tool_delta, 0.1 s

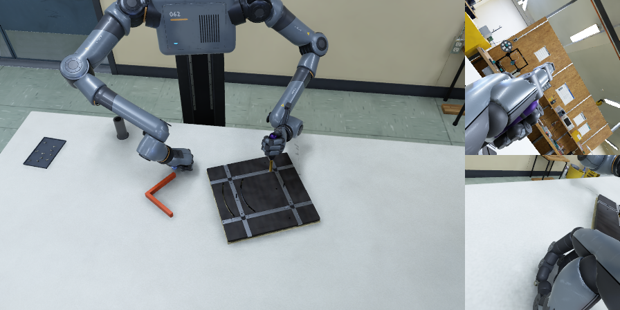R -192 1088 970, -10 97 21, 94 3 33, 0, tips 17 40 107, 24 52 109, 6 44 74, -13 41 67. L 80 904 919, -92 -23 -32, -36 18 91, 0, tips 70 -93 79, 25 -47 84, 6 -38 74, -13 -39 73. Base. Camera 1087, 0 73 69, 100 0 0

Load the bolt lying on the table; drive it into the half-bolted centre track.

R499500501500500500500t501501499i500496497m500500497r500500497 L494501497501501498500t497498500i500501497m500499495r500500496 B500500500
